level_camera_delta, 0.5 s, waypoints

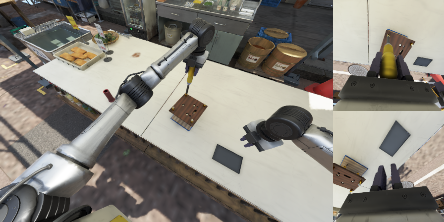R 331 447 134, 0 100 0, 26 0 -97, 15. L 129 369 470, 1 100 4, 87 1 -49, 34. Base. Head 30 58. Camera 677, 0 85 53, 100 0 0

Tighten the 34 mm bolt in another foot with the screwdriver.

R500501500 L447459435498500501466
